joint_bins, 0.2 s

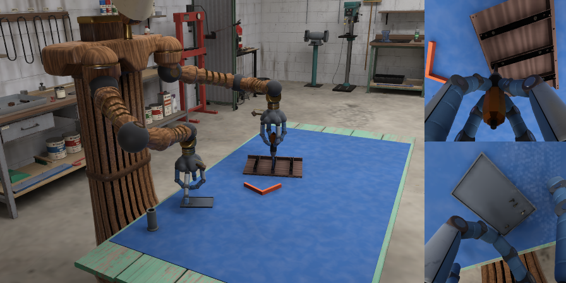R joints 39 80 -118 135 63 -78 -102, 404 -85 52, 0 0 -100, -92 -40 0, 0, tips 0 -8 161, 118 0 176, 0 8 162, -118 0 176. L joints 65 75 -87 110 76 -96 -1, 637 352 179, 2 -2 -100, -70 71 -3, 25, tips 0 21 179, 21 0 178, 0 -23 179, -22 0 178. Torso joints 319. Base. Camera 1338 -1448 866, -48 81 -33, 87 50 -3

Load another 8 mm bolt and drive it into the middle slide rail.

128 128 128 128 128 128 128 0 128 128 128 128 128 128 128 128 128 128 128 128 129 127 127 128 127 128 128 12 128 128 128 127 128 127 128 128 128 128 128 128 128 128 128 128
